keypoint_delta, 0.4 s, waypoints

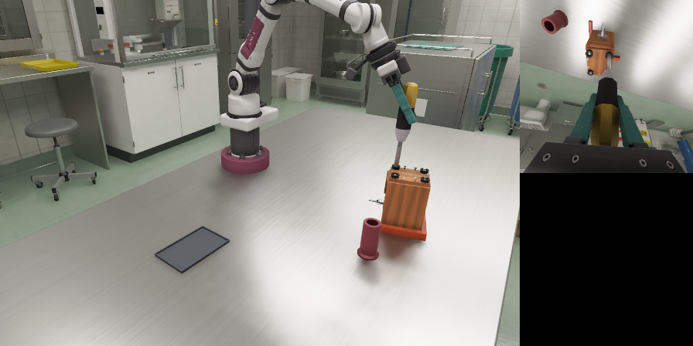R 351 247 833, 49 85 -18, 34 0 94, 34. Camera 530, 0 43 90, 100 0 0

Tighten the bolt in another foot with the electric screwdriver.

R500487501512500531489500469
